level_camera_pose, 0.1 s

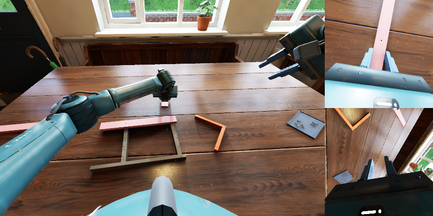R 297 159 337, -12 76 63, -61 -56 56, 32. L 14 417 546, 2 82 57, 100 0 -3, 34. Base. Head 0 42. Camera 436, 0 67 74, 100 0 0
R574540334488576563439444556032 L504604386502582557600500497034 B500500500 E500500

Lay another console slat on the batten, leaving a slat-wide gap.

L504603386502582557600500497025 E500501
